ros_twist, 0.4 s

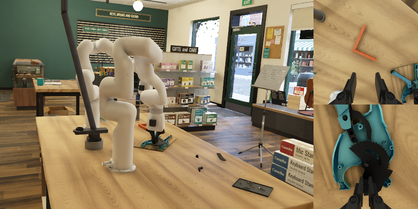R 328 -99 820, 0 0 -100, 67 -74 0, 10. L 432 330 961, 0 0 -100, 50 -87 0, 41. Camera -349 -1552 1293, 42 89 -17, 91 -41 6

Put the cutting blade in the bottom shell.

right_twist: {linear: {x: 0.000, y: 0.001, z: -0.010}, angular: {x: 0.00, y: 0.00, z: 0.00}}
right_gripper: {position: 0.000}
left_twist: {linear: {x: 0.000, y: 0.000, z: 0.000}, angular: {x: 0.00, y: 0.00, z: 0.00}}
left_gripper: {position: 0.041}
